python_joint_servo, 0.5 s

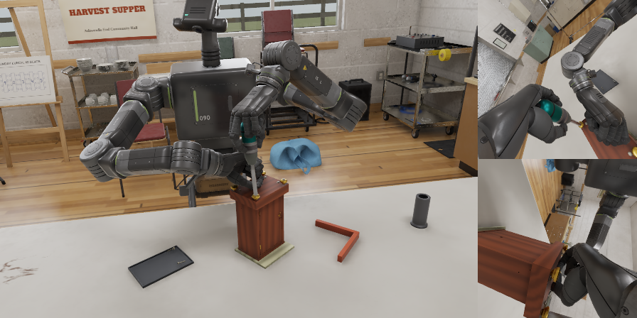R joints 72 24 -66 87 122 -60 -130, 474 86 197, 37 79 -50, -91 42 -1, 0, tips 17 39 105, 19 56 106, 7 44 68, -10 41 60, -22 40 55. L joints 87 26 -49 97 76 -88 1, 514 49 331, 15 2 -99, -50 87 -6, 34, tips 15 -22 124, 23 -71 125, 6 -71 125, -10 -40 66, -21 -39 60. Torso joints 246. Base. Camera 1331 -71 654, -91 10 -40, 13 99 -5
right.servo_j([1.259, 0.424, -1.156, 1.523, 2.125, -1.052, -2.275])
right.gripper.move(0.000)
right.move_thumb(0.017, 0.039, 0.105)
right.move_index(0.019, 0.056, 0.106)
right.move_middle(0.007, 0.044, 0.068)
right.move_ring(-0.010, 0.041, 0.060)
right.move_little(-0.022, 0.040, 0.055)
left.servo_j([1.514, 0.461, -0.851, 1.697, 1.323, -1.539, 0.010])
left.gripper.move(0.034)
left.move_thumb(0.015, -0.022, 0.124)
left.move_index(0.023, -0.071, 0.125)
left.move_middle(0.006, -0.071, 0.125)
left.move_ring(-0.010, -0.040, 0.066)
left.move_little(-0.021, -0.039, 0.060)
torso.move(0.246)
base.move(0.000, 0.000, 0.000)

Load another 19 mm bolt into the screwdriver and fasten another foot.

right.servo_j([1.252, 0.424, -1.159, 1.519, 2.122, -1.053, -2.282])
right.move_thumb(0.018, 0.040, 0.105)
right.move_index(0.019, 0.055, 0.106)
left.servo_j([1.515, 0.461, -0.851, 1.695, 1.323, -1.539, 0.010])
left.gripper.move(0.012)
left.move_thumb(0.018, -0.053, 0.114)
left.move_index(0.022, -0.055, 0.121)
left.move_middle(0.005, -0.056, 0.120)
left.move_ring(-0.010, -0.040, 0.061)
left.move_little(-0.021, -0.039, 0.055)
